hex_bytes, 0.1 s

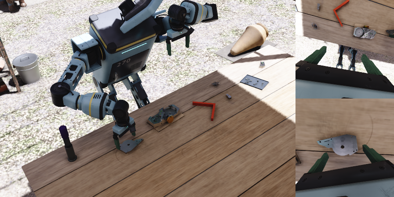R -215 1244 1246, 0 100 0, -63 -1 -77, 108. L 88 928 1586, 0 100 0, -82 0 -57, 110. Base. Camera 1288, -5 62 78, 100 8 0

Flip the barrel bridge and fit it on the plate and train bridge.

7FE7FF85580080080014F800800800800800800000800800800
